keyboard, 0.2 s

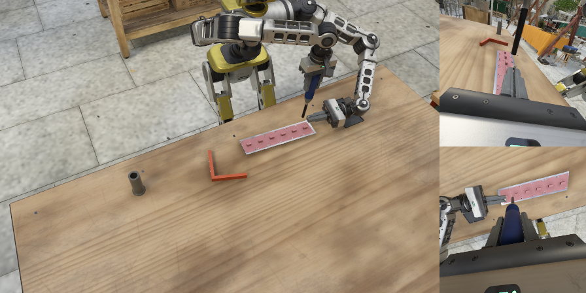R 326 851 905, 0 100 0, -94 0 -35, 32. L 362 1037 917, -97 10 -21, -21 -1 98, 2. Base. Camera 1876, 0 80 60, 100 0 0

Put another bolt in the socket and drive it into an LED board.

R> x32 L> a11 r1 s7 k1 e1 j4 x2
